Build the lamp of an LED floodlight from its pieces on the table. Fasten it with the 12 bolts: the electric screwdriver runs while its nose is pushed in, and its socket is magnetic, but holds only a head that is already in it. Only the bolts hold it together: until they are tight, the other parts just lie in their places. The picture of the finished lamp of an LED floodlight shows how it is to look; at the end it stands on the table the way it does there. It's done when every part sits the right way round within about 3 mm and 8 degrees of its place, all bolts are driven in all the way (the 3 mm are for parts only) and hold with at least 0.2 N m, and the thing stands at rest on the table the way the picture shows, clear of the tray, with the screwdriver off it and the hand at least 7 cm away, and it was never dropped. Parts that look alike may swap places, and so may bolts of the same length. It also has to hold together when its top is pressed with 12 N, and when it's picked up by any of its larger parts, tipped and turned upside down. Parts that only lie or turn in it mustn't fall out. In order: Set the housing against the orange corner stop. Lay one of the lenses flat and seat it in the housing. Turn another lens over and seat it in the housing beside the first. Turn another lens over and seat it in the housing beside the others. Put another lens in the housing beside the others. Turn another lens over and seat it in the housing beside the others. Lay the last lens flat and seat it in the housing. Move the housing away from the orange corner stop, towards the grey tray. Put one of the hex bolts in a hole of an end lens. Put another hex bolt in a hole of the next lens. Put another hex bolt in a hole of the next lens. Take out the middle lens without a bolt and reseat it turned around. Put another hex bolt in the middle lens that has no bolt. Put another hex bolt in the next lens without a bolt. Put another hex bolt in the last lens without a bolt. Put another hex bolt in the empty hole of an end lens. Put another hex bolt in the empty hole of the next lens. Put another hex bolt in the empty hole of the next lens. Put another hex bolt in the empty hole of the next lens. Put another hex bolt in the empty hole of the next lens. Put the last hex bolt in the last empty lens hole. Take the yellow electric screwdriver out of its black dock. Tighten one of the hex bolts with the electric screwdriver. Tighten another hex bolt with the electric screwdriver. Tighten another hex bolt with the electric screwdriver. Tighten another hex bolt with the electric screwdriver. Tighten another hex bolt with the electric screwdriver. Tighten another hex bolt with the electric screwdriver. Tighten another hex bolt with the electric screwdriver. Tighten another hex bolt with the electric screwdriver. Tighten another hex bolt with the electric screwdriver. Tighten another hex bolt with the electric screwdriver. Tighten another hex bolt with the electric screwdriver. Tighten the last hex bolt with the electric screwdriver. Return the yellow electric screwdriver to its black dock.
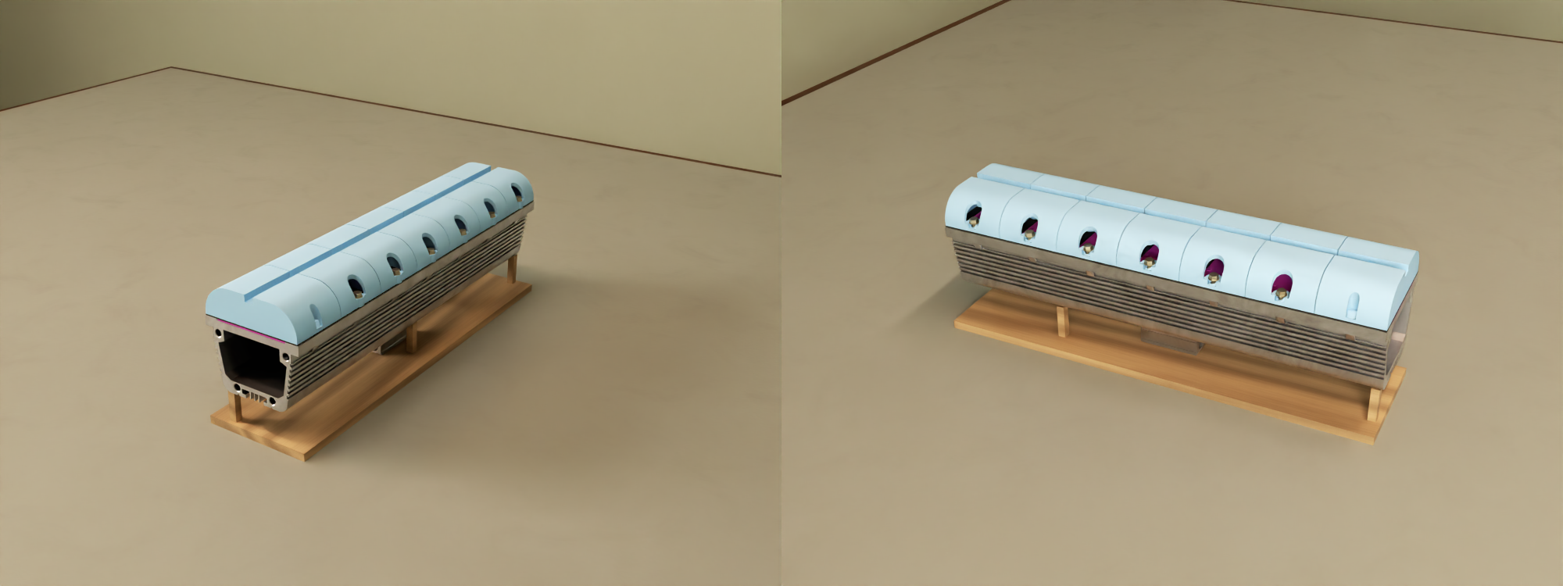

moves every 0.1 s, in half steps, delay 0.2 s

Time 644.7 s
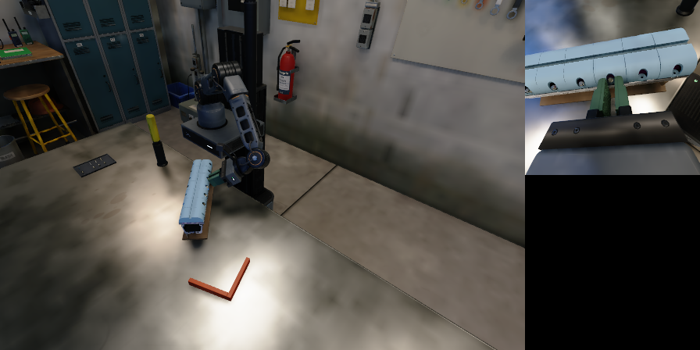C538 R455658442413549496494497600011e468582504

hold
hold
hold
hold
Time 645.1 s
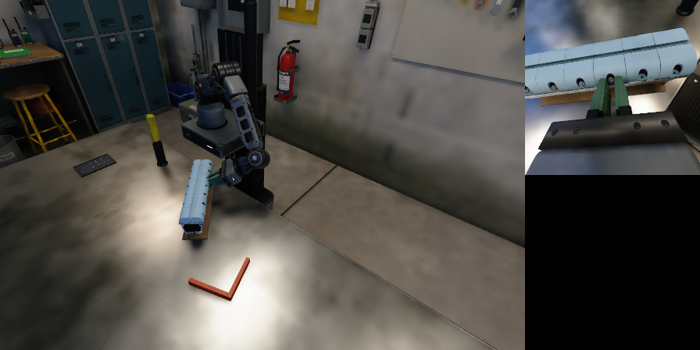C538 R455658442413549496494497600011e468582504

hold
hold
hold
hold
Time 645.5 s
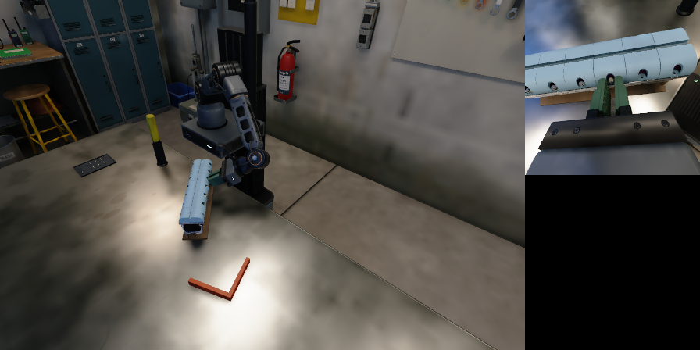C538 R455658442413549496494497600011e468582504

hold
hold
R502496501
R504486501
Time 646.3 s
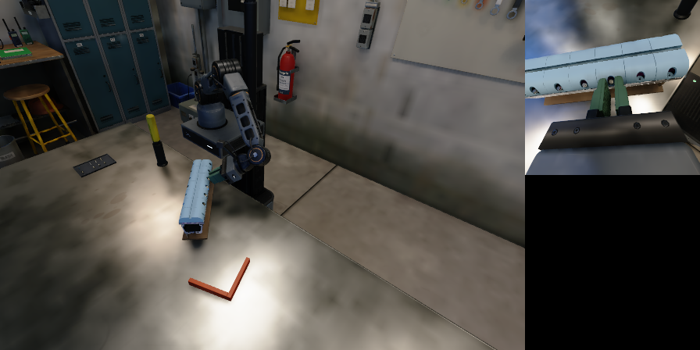C538 R454652443413549497495497600011e466578506

R445426511499510490500
R439426512501510488500
R435430515501510488500
R430436516499512487500
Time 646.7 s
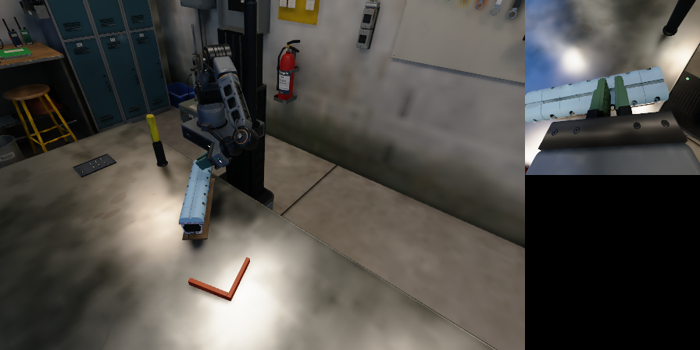C538 R442637445418557502501498600011e457566512

R424442517497512486500
R420450516498512484500
R417456517498514484500
R412464516498514484500
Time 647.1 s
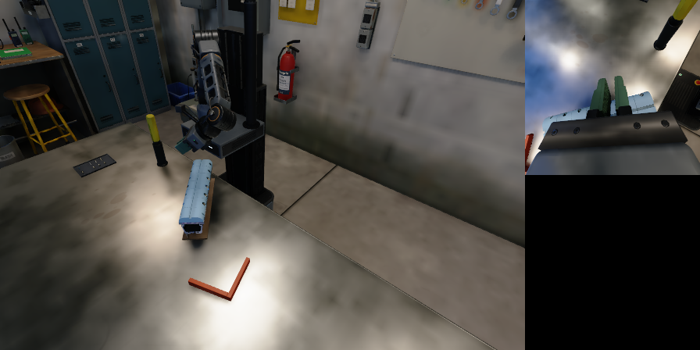C538 R426624449425565508510498600011e447557520

R411472518497514483500
R409478518497516483500
R408486518496514485500
R408494518496514485500
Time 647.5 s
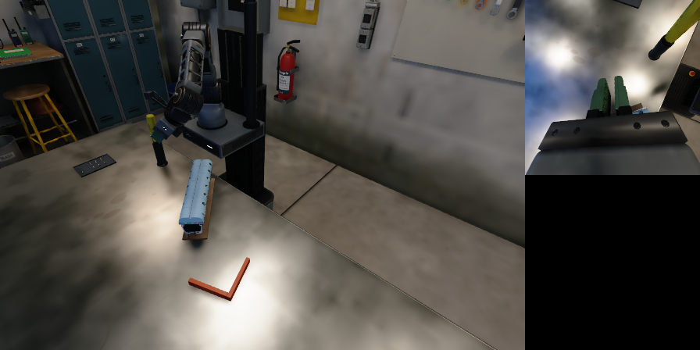C538 R406617453435575515521498598011e437552525

R407500520494514484500
R406508519494514484500
R407516520494514484500
R407522520494514484500
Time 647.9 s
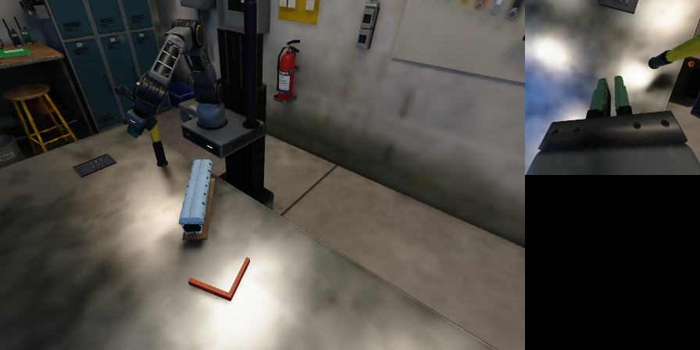C538 R385617457447583518531499595011e429552527

R411528518493514486500
R414534517493514486500
R417538517493514486500
R420544516492512487500
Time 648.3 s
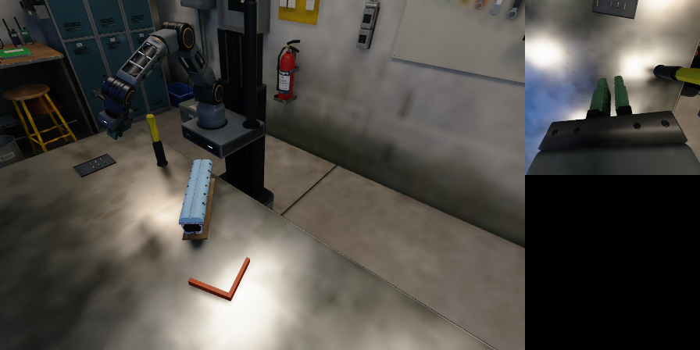C538 R365624461460589519541499591011e419555525

R420550516493512488500
R422554516493512488500
R424560517491512489500
R427564516492510490500
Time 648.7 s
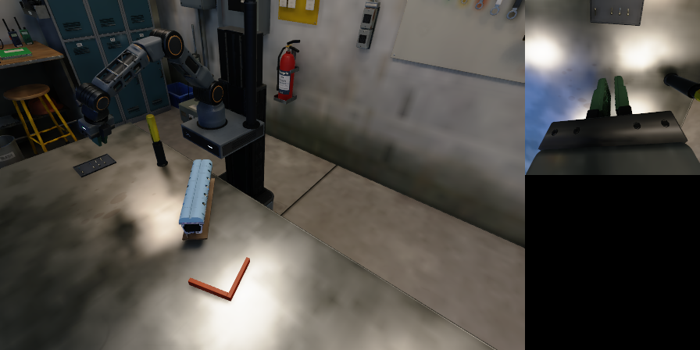C538 R347634465471594518549499587011e407561522

R430566516492510490500
R438570514492510490500
R442576515493508493500
R446580512493508493500
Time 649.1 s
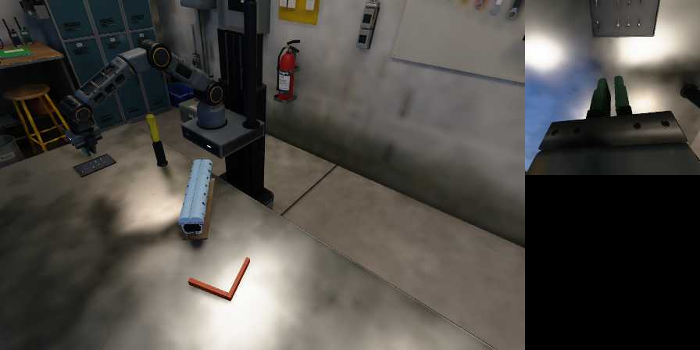C538 R332649468480597514556500583011e395571520

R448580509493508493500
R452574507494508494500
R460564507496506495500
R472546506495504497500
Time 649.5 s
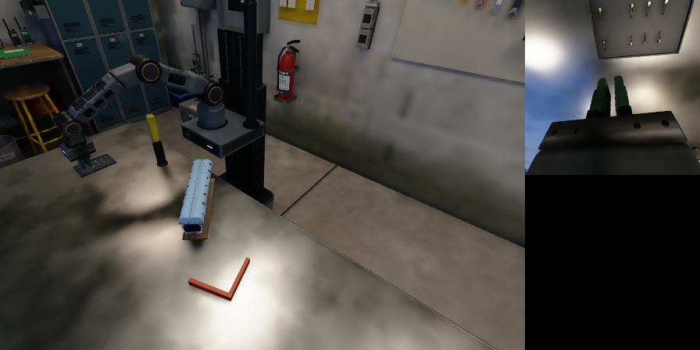C538 R320667471487599510561500579011e385585518

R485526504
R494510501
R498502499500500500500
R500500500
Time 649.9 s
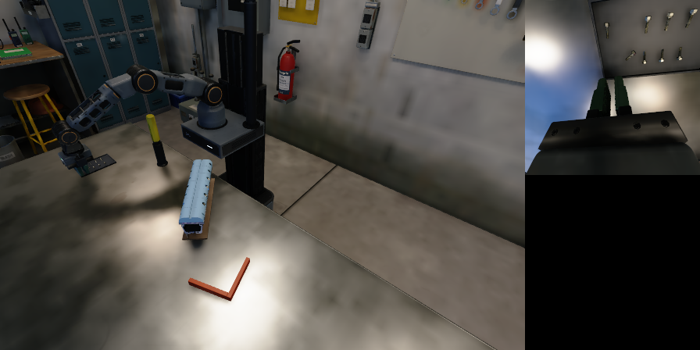C538 R316674471488599509563501578011e381591518

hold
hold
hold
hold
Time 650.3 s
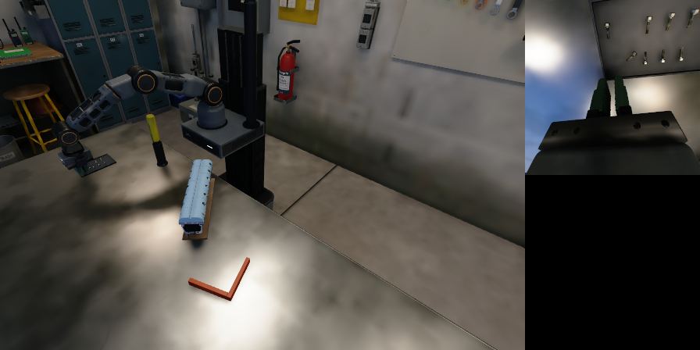C538 R316674471488599509563501578011e381592518

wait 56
R500494507
R500486514500502500500
R499480533500504500500
R500484548500506500500
R500496555500508500500
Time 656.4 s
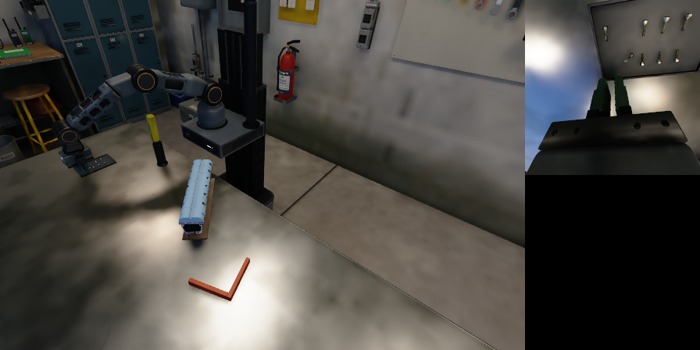C538 R316672474488599509564501577011e381588520

R501510553500506500500
R501516539500504500500
R500514522
R499508509
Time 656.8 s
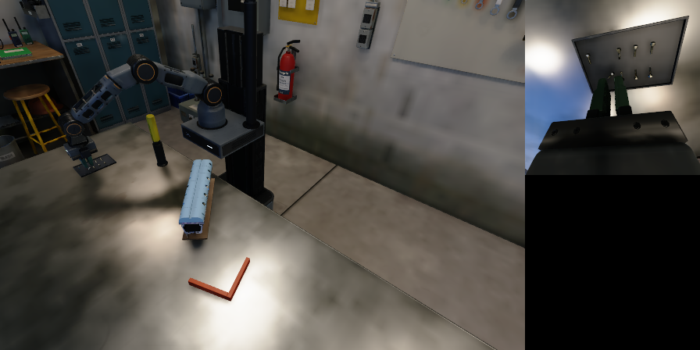C538 R316672485489599509567501574011e381582525

hold
hold
hold
hold
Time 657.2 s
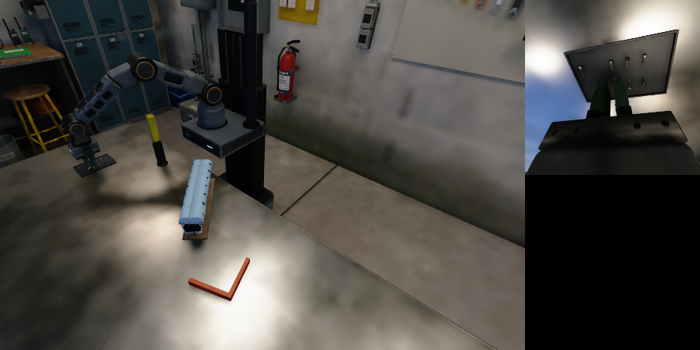C538 R316673487489599509567501574011e381582525

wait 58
R500502500499502497500
R499502502494502494500
R495502504489500488500
R493500507484500484500
R493504510480502480500
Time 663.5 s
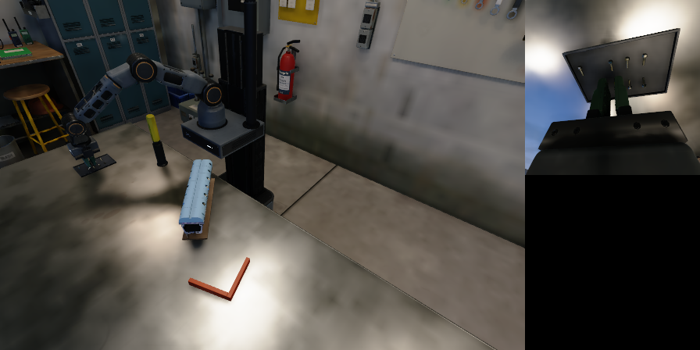C538 R315674487494600505568500573011e380583526

R492502512478502476500
R491500511476502475500
R491500511476502475500
R492500509478500478500
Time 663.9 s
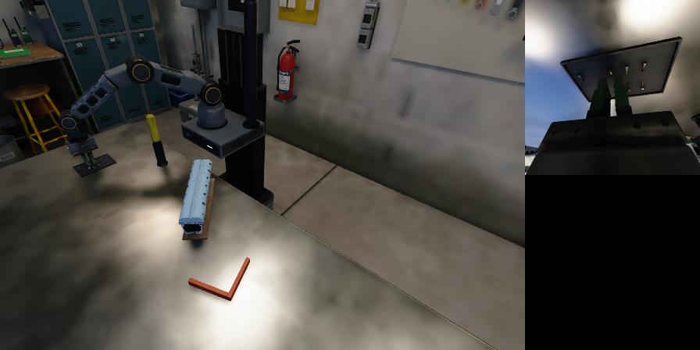C538 R314674490511599489569500572011e374586531

R496502507484500484500
R498504503491502489500
R499508502
R499512502
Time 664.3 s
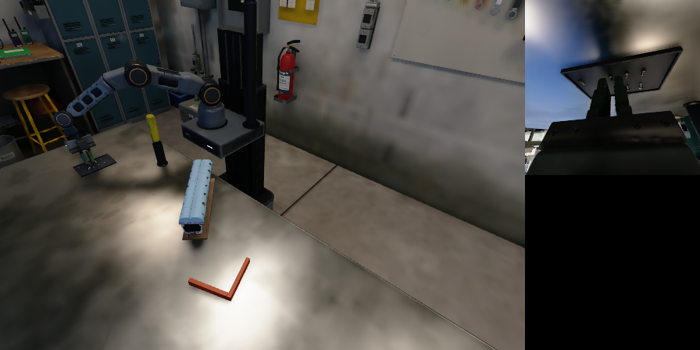C538 R312674491524594477570500572011e370591535

R500510500
R500506500
R500502500
R500502500500500500489
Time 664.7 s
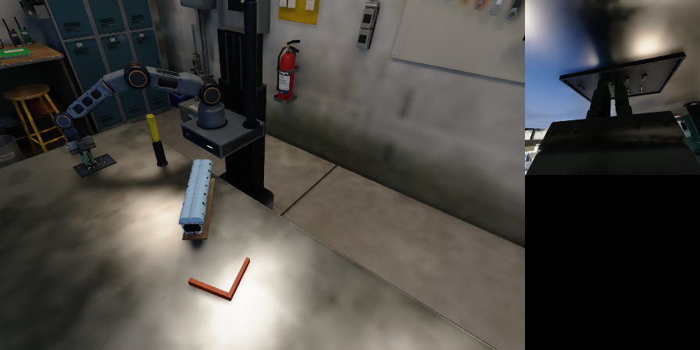C538 R312676491524594477570500572011e370593535

hold
hold
hold
hold
hold
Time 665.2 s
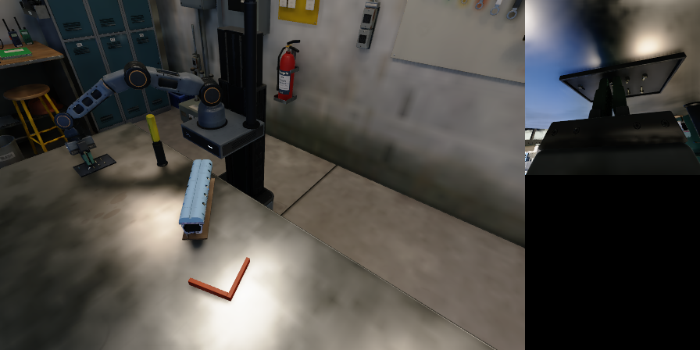C538 R312676491524594476570500572006e370593535

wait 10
R500494500
R503484499
R517468497502496504500
R535458490507492507500
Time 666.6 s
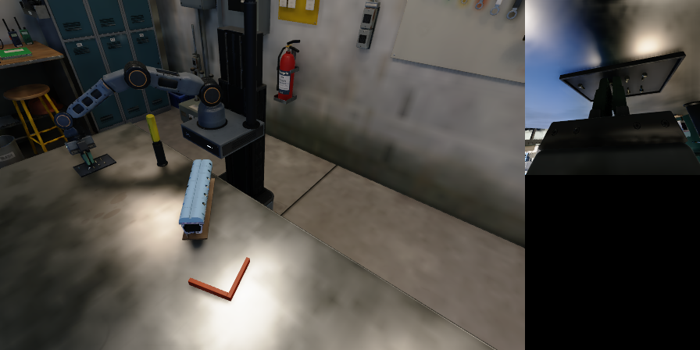C538 R313675491524594476570500572006e370592535

R556448484511490512500
R570442482514490514500
R577440479513488516500
R579444478513486516500
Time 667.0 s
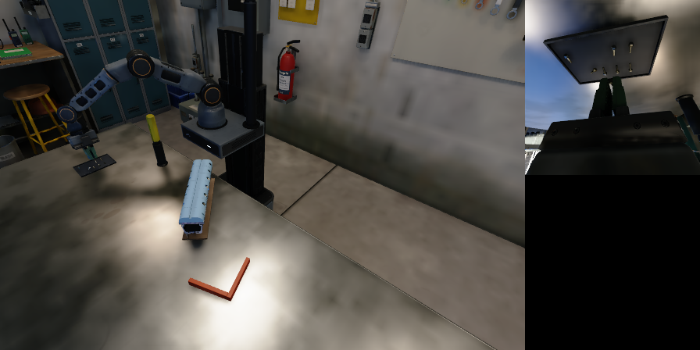C538 R324664488517597485565501576006e380576533

R582448478515486517500
R583454476517486518500
R586460475516486520500
R587464478513486521500
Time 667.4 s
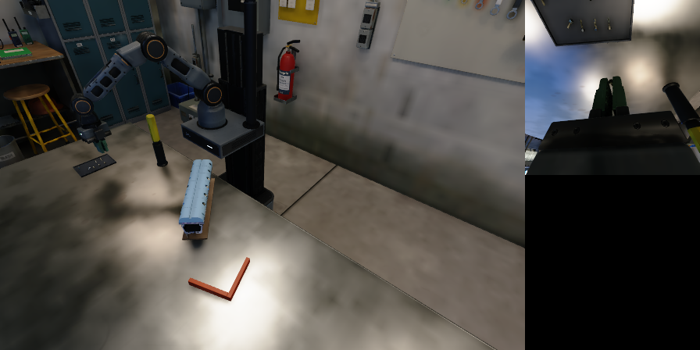C538 R342653483504600497556501583006e396561532

R587466478513486521500
R588468477513484521500
R589470475513484521500
R590474476512486522500
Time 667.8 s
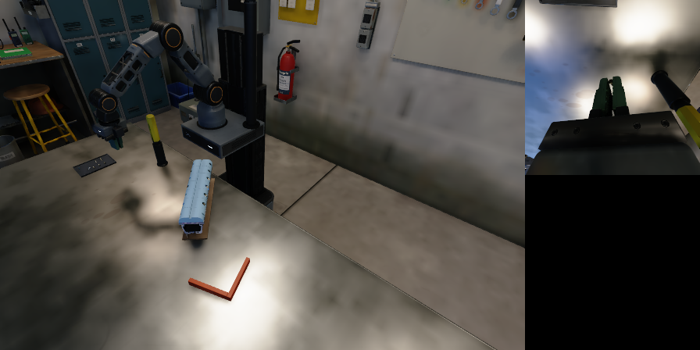C538 R361645478487599506546501589006e412553533

R591478474511486524500
R591480474511484524500
R593484475511484524500
R590490476509484523500
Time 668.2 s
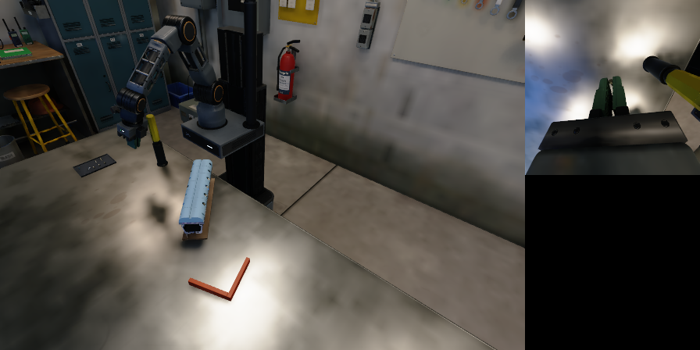C538 R382639472468594511536501593006e424549534

R591492474508484524500
R593494475508484524500
R593500475508484524500
R593502475505484525500
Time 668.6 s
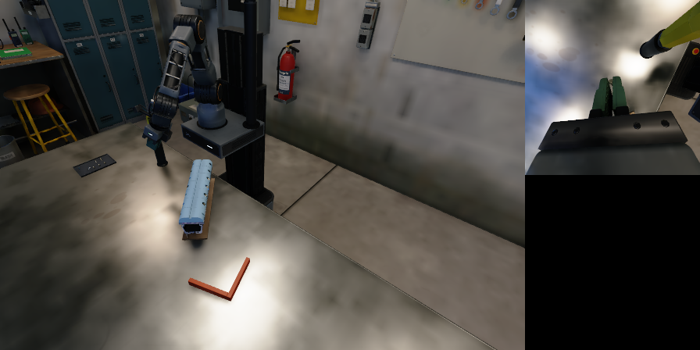C538 R402637467449585512524501597006e434549532

R596506475505484525500
R595510477505486525500
R592516477504486527500
R590520476502484526500
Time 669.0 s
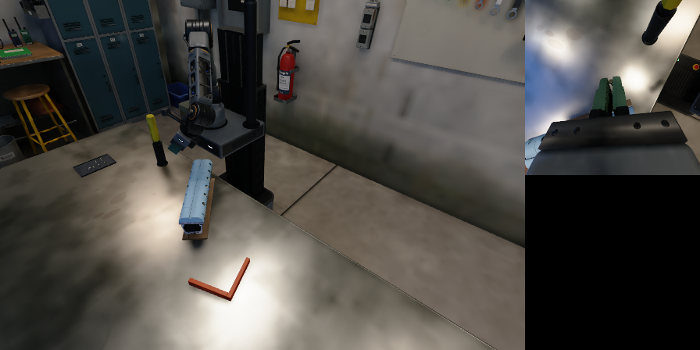C538 R424639461432573508512500599006e444553525

R589528475501484524500
R587536474501484524500
R580538477502486523500
R567536482499488519500
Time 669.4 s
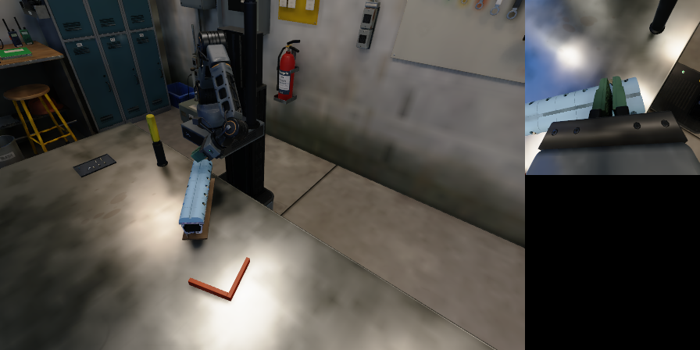C538 R444645456418558500500500600006e458562516

R541534489498492513500
R513532494500496507500
R498520499
R498508499
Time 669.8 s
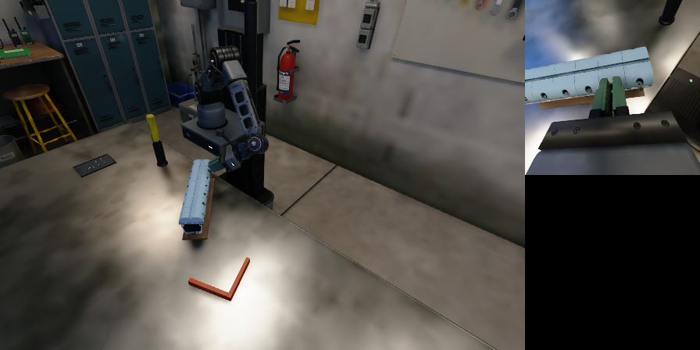C538 R454652453413549495494500600006e466571511

hold
hold
hold
hold
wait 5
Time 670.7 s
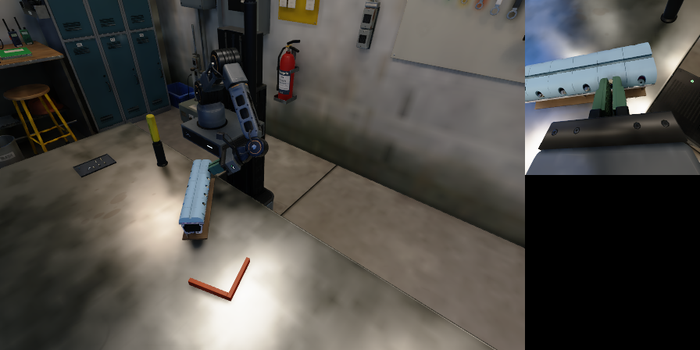C538 R454653453413549495494500600006e466572511

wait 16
R499502502
R497508501
R498510499
R500510500
R500508500
R500506500
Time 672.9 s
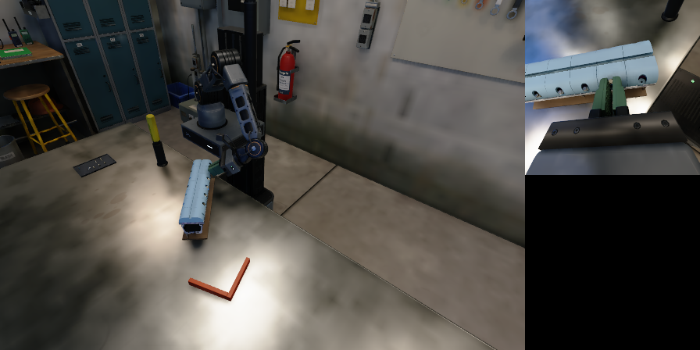C538 R453655453413549495494500600006e467573510

R500504500
R500504500
R500504500
hold
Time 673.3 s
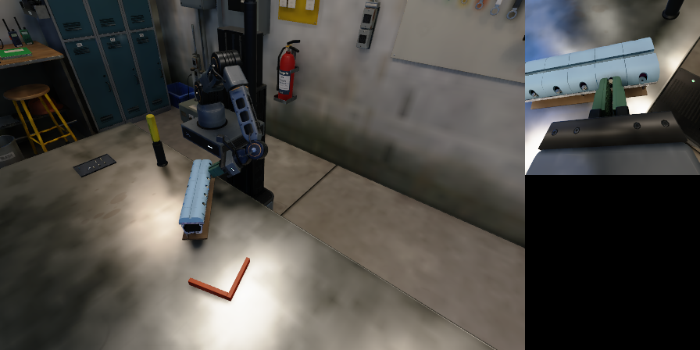C538 R453656453413548495494500600006e467574509

hold
hold
hold
hold
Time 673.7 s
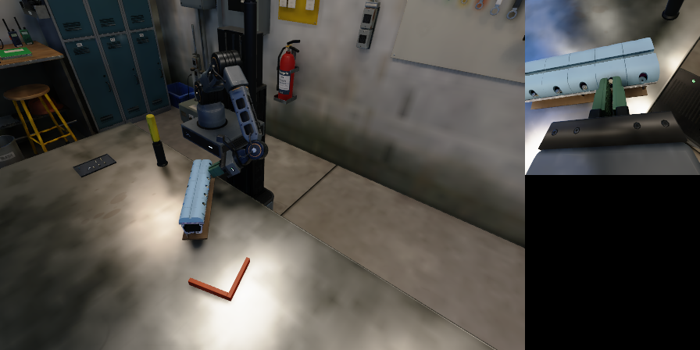C538 R453656453413548495494500600006e467574509

hold
hold
R499504502
hold
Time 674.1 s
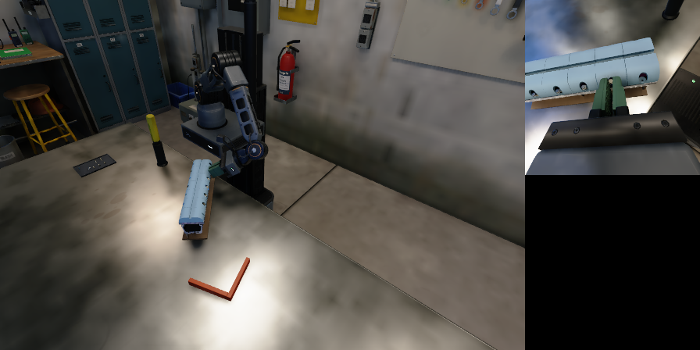C538 R453656453413548495494500600006e467574509

R498504503
hold
R497502501
R498498499
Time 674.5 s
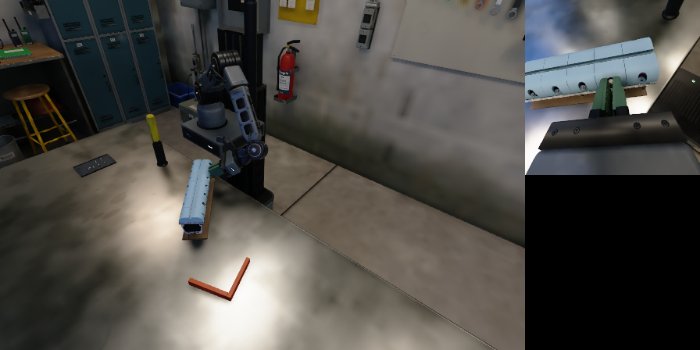C538 R453657453413549495494500600006e467573509

R499498497
R499500497
R499500497
R501500498
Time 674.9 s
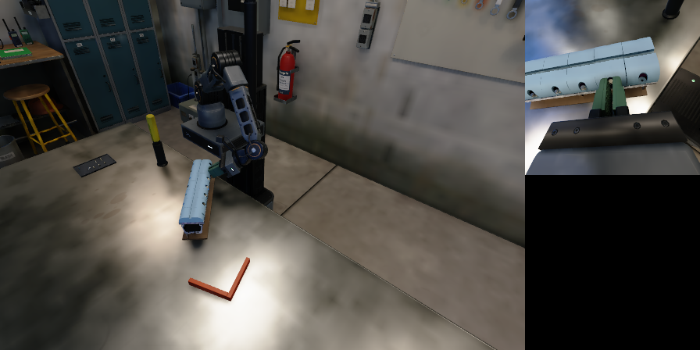C538 R453656453413549495494500600006e467574509

hold
R501500498
R503500499
hold
R504500501
R503500502
hold
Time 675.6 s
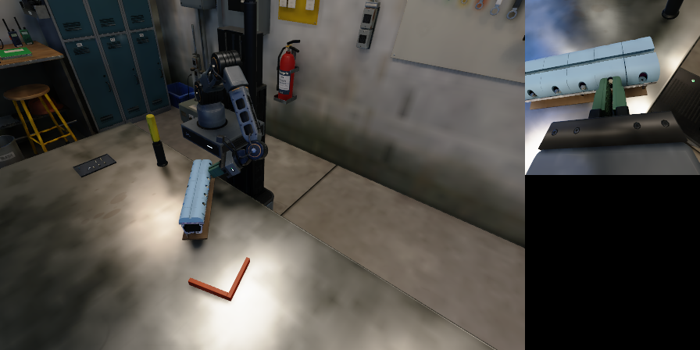C538 R453656453413549495494500600006e467574509

R501500503
R499500502
hold
R497500501
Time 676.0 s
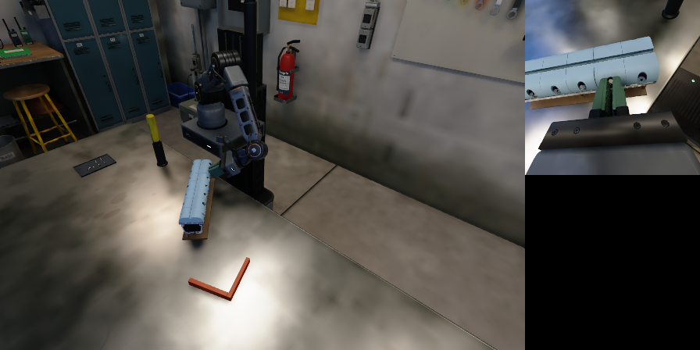C538 R453656453413549495494500600006e467573510

R496500499
R497498498
R499500497
R499500497
R500500500
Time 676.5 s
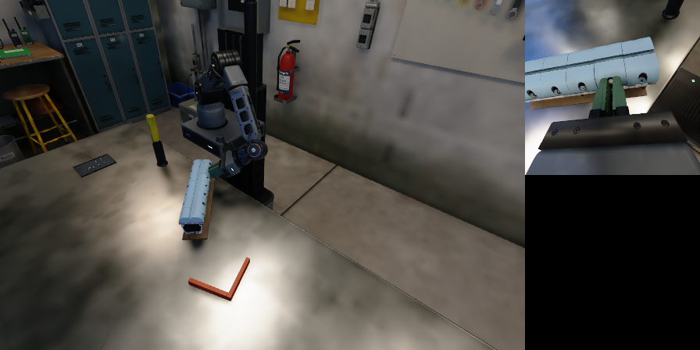C538 R453656453413549495494500600006e467573509

R502500501
hold
hold
hold
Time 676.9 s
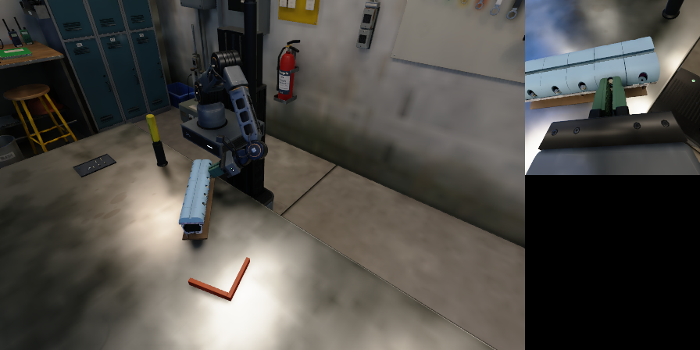C538 R453656453413549495494500600006e467574509

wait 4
R500500500500500500515
R500500500500500500505
hold
hold
hold
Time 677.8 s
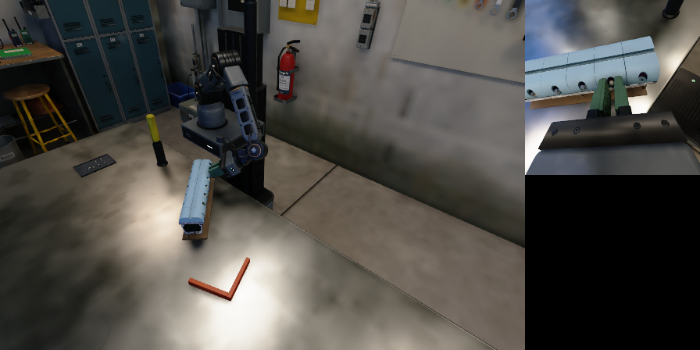C538 R453656453413549495494500600019e467574509

hold
hold
hold
hold
